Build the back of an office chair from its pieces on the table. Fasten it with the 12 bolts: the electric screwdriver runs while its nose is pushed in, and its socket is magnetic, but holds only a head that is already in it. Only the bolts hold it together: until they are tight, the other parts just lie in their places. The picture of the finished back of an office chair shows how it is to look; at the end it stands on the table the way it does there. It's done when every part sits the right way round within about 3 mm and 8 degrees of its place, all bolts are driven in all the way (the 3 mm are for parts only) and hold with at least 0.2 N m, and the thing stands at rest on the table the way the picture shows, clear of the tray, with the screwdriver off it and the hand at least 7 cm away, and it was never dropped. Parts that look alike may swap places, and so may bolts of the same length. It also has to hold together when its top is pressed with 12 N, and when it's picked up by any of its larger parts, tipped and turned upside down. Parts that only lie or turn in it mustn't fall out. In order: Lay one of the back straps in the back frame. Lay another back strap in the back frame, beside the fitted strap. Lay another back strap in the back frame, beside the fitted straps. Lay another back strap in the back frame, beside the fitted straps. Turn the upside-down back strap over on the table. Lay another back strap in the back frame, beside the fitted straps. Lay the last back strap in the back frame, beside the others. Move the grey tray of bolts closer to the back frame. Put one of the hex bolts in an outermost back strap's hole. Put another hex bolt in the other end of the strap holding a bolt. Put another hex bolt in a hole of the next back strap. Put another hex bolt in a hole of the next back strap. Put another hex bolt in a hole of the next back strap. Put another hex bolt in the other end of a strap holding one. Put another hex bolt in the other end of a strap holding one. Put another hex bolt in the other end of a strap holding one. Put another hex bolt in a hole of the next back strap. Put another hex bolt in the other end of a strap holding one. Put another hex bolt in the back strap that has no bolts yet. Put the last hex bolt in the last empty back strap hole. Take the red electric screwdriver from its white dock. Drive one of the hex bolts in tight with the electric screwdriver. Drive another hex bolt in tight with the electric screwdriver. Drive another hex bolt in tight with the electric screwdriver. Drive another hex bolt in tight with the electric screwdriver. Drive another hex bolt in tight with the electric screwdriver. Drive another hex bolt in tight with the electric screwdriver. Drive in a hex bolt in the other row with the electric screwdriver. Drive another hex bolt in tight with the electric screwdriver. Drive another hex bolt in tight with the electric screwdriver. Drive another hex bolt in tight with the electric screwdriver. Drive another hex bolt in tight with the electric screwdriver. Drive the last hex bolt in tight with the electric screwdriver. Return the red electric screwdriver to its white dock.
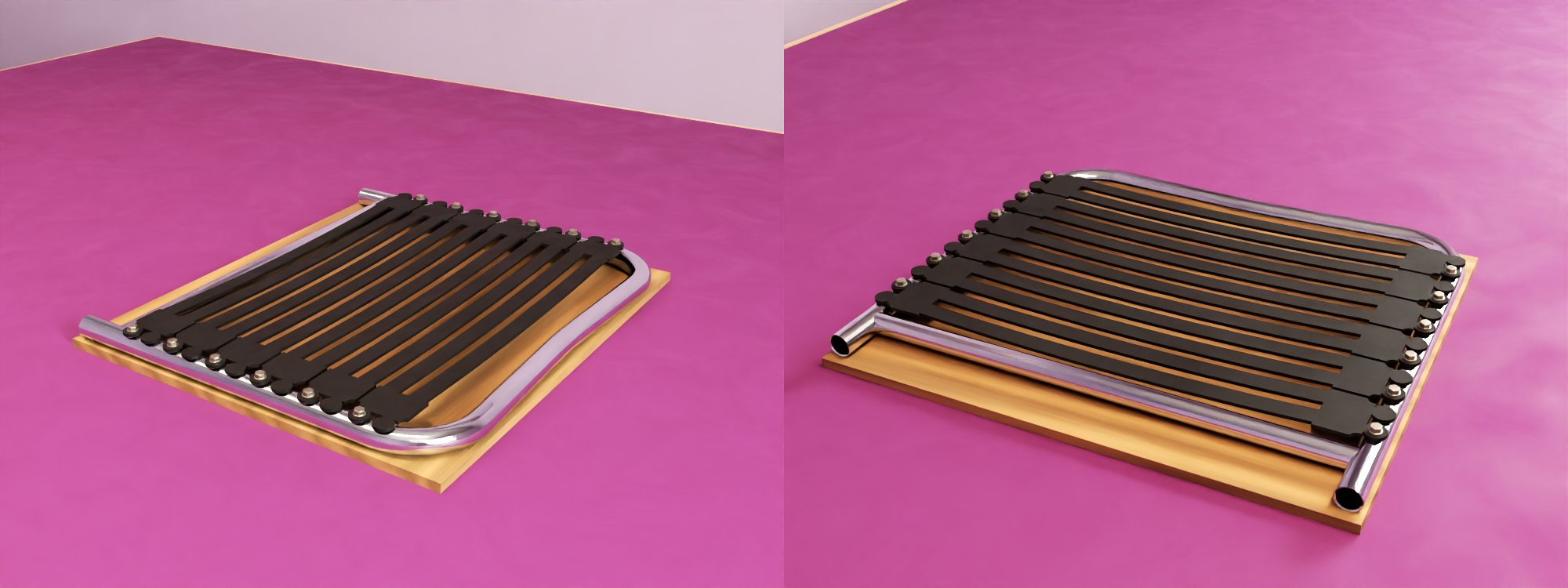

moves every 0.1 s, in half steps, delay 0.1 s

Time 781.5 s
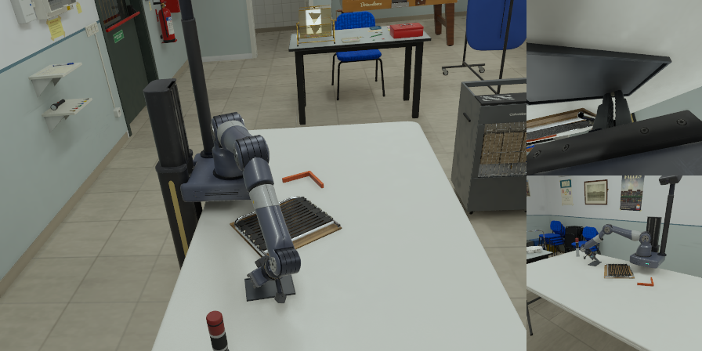C529 R470745531457571556420500440007e476651561

hold
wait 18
R500498504
R500496504
R500488502
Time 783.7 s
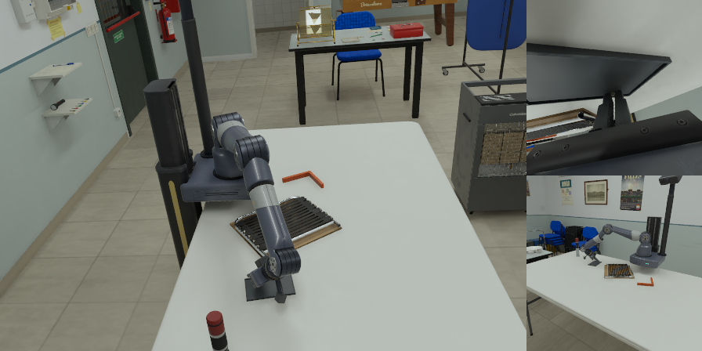C529 R470745531457570556420500440006e476651561

R500482504
R505478514504492496500
R509476530512480489500
R518470545521462479500
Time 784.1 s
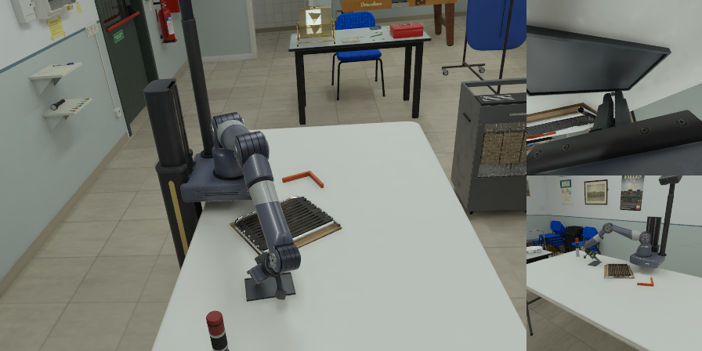C529 R471742532457570556422502438006e477647562

R525468561527450471500
R529470573533442467500
R529474579535438466500
R530480583537436466500
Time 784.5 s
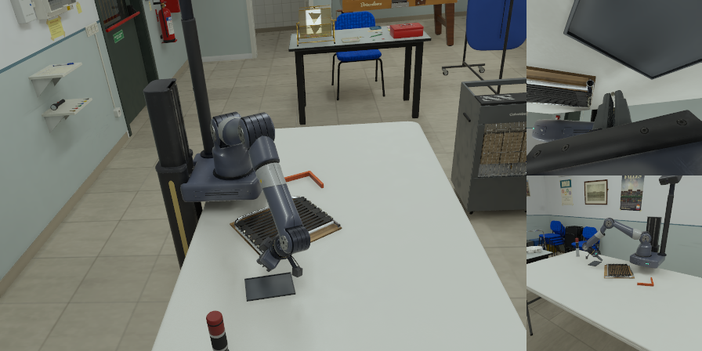C529 R476736545451569553451529418006e483635568

R532486583537434468500
R531490577537436470500
R531492577539436472500
R529496577539436474500
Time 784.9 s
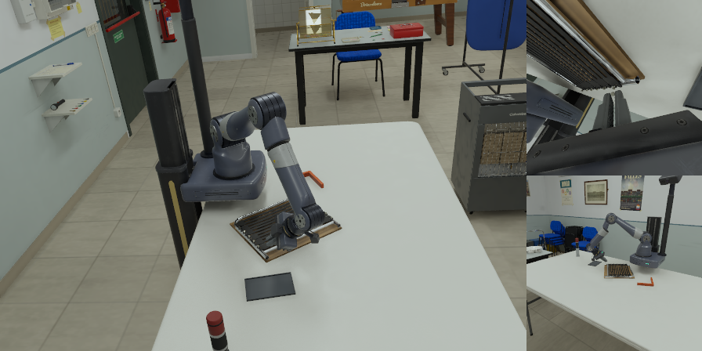C529 R483733562442568545505558419006e492624578

R527498575537436474500
R527498575539434476500
R529500577539432478500
R529500573537434480500
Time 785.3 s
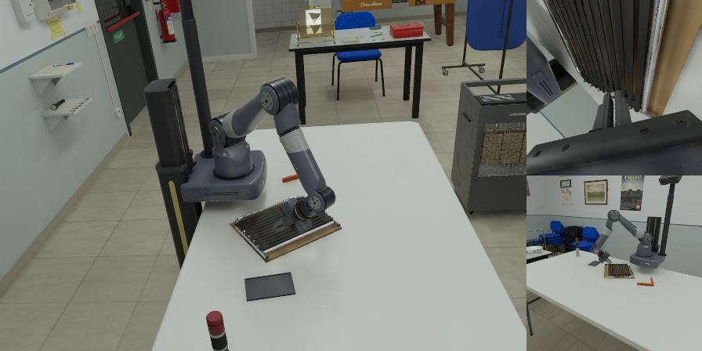C529 R489732579435568534551573454006e502618589

R529500571537434482500
R529502567537434484500
R529504569537432484500
R529504569537432486500
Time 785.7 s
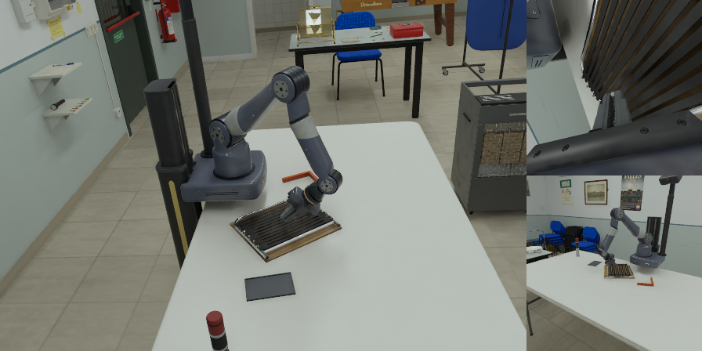C529 R496733595430569519571570507006e511614603

R527500567538432488500
R527500563536432490500
R529502563536432490500
R529504561536430492500
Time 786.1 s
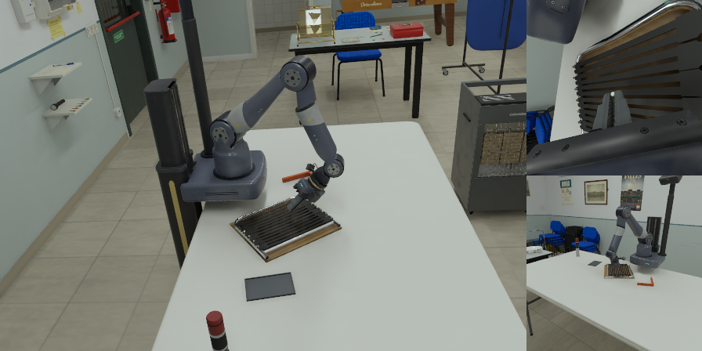C529 R502733609431572501558554561006e518611619

R528506557534430493500
R531508559534430495500
R533506561534430495500
R531506563534430497500
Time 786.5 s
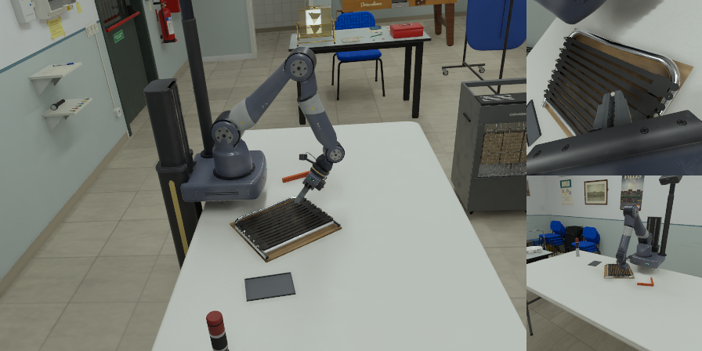C529 R509735623439578485517531593006e521608635

R527508561532430499500
R524512549528438499500
R521512533524452499500
R515512521518466501500
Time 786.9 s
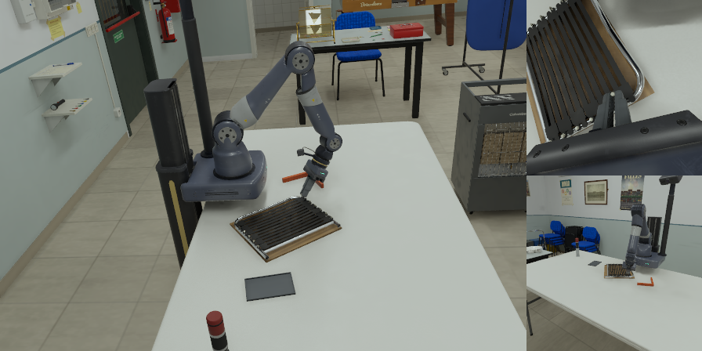C529 R515737635450583475467509594006e521607649

R509510514510478502500
hold
hold
R498500498
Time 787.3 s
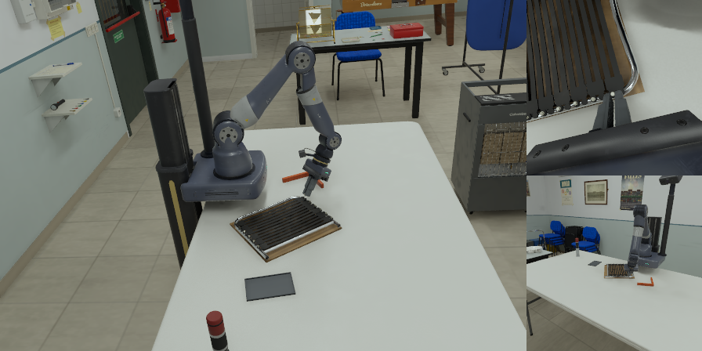C529 R518739639454585474451500587006e521608652

hold
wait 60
R500502498
R500504496
R502504496
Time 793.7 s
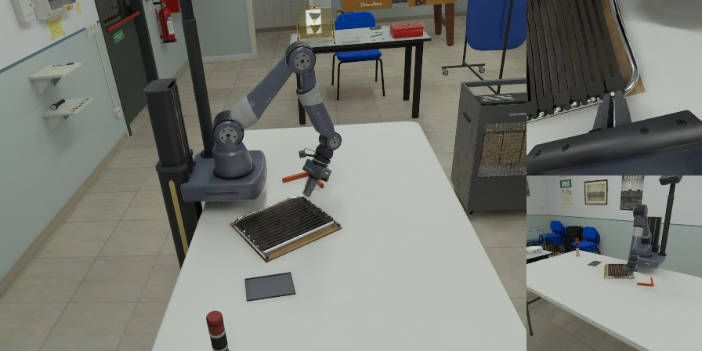C529 R518739638454585474451500587006e521608652

R502502496
R498502496
R496502498
R498502498
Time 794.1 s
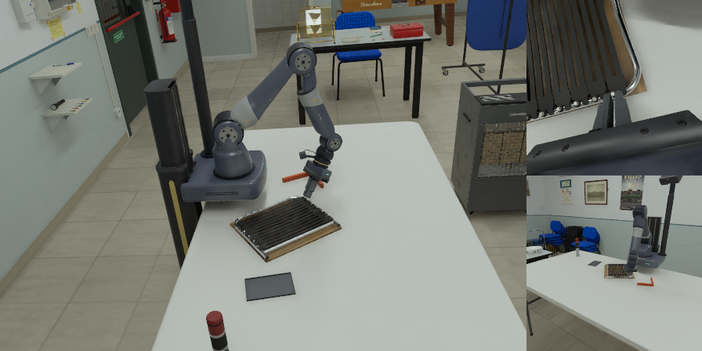C529 R518740638454585474451500587006e522609652

R500502498
R500502500
hold
hold
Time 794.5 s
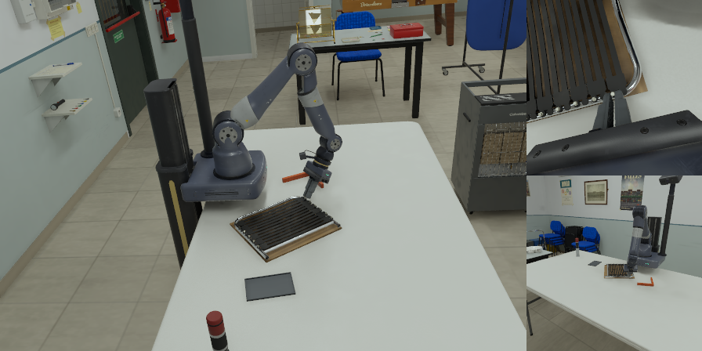C529 R518741638454585474451500587006e522609652

R496498500
hold
R498500498
hold
R502500500
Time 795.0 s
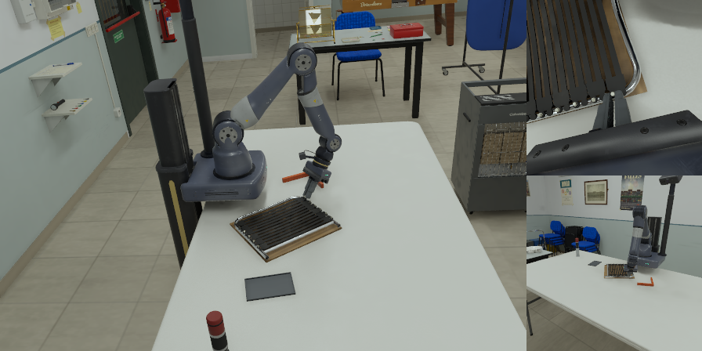C529 R518741638454585474451500587006e522609652

hold
R500500502
hold
R498500500
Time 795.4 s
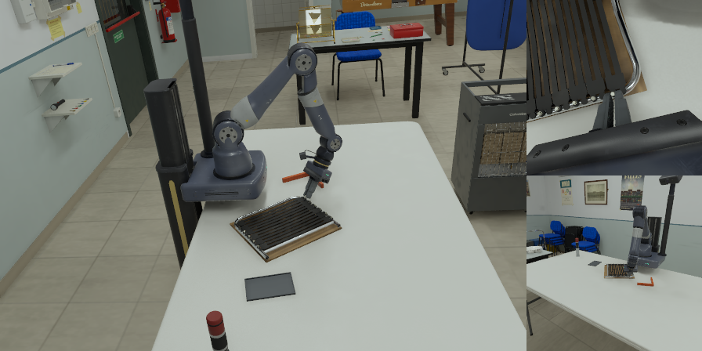C529 R518741638454585474451500587006e523610652

hold
R498500498
R498502498
hold
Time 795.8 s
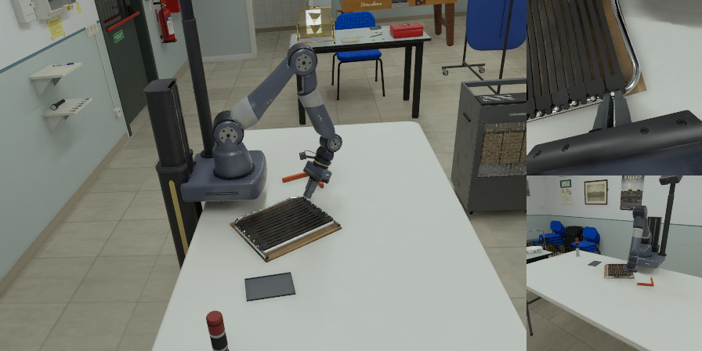C529 R518741638454585474451500587006e523610652

hold
hold
R498504498
R498506498
R498500498
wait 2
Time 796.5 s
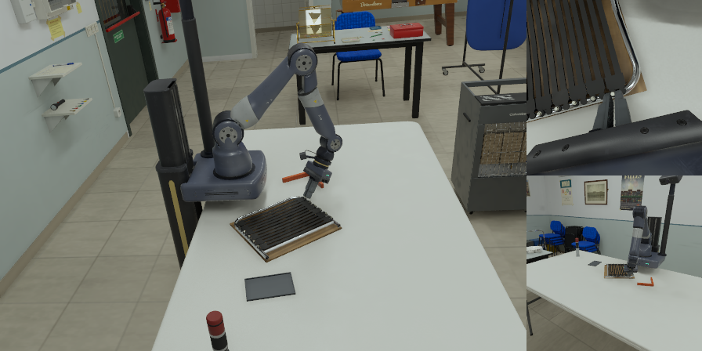C529 R518741638454585474451500587006e523610652

hold
hold
hold
hold
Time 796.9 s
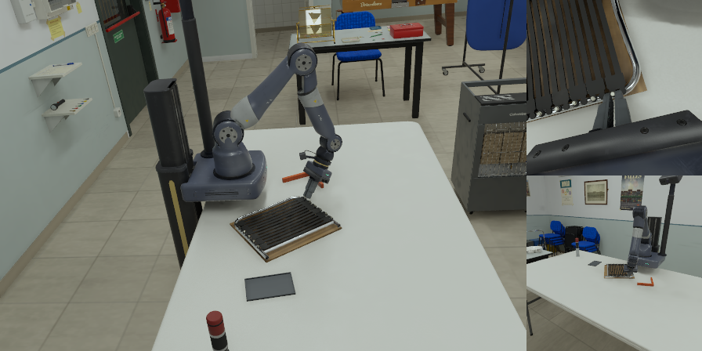C529 R518741638454585474451500587006e523610652

hold
hold
R498500496
hold
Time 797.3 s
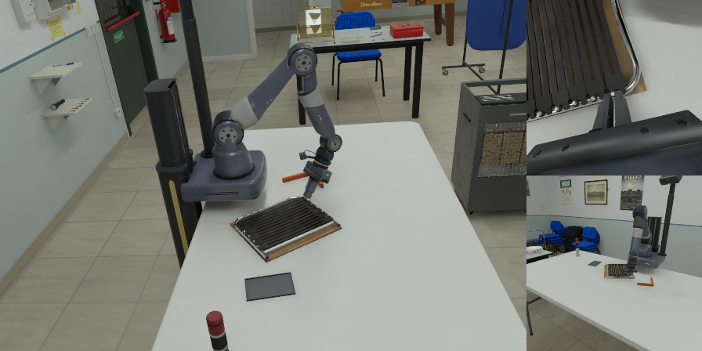C529 R518741638454585474451500587006e523610652

hold
hold
R498500500
R498500502
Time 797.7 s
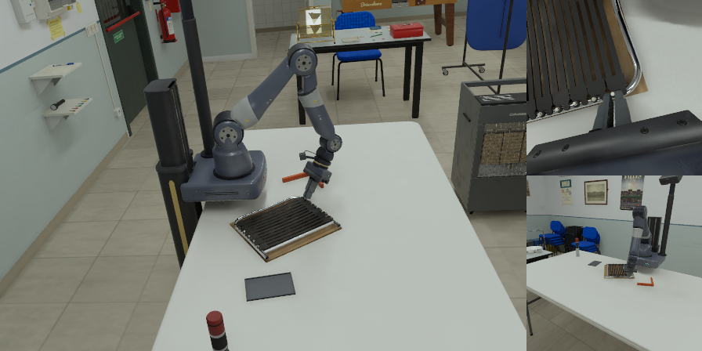C529 R518741638454585474451500587006e523610652

hold
R498500502
R496500500
R496500498
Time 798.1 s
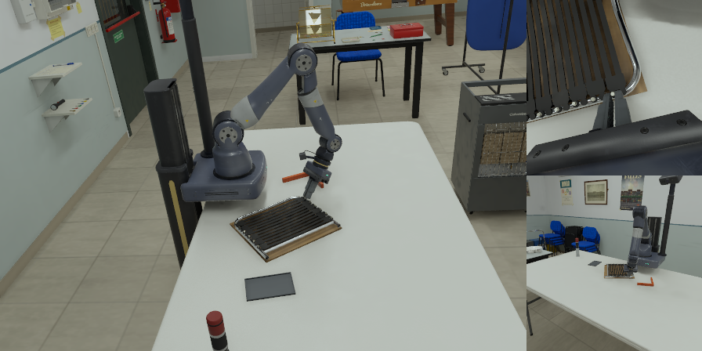C529 R518741638454585474451501587006e523610652

R498500494
hold
hold
hold
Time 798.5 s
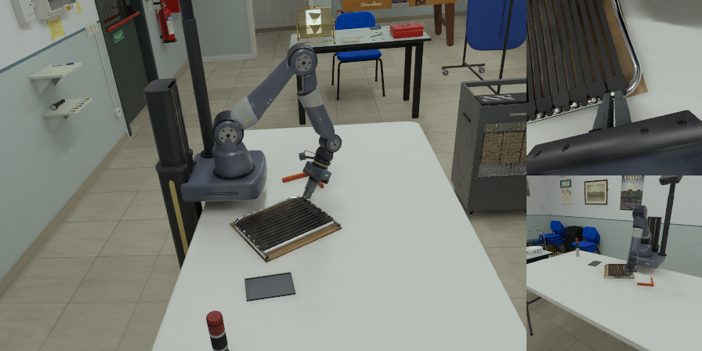C529 R518741637454585474451500587006e523610652

R500500500
hold
hold
hold
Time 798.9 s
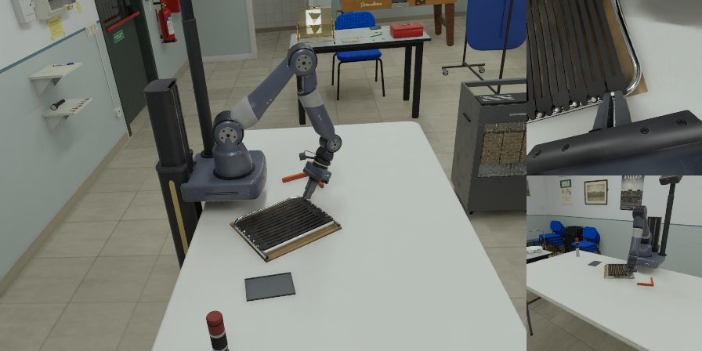C529 R518741638454585474451500587006e523610652

hold
hold
hold
R498498498
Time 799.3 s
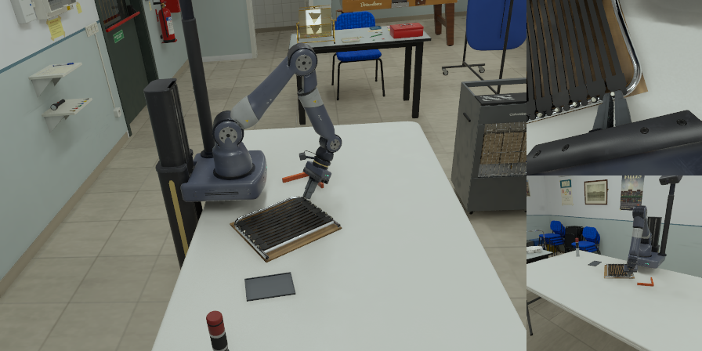C529 R518741638454585474451500587006e523610652

R498496498
R496494498
hold
hold
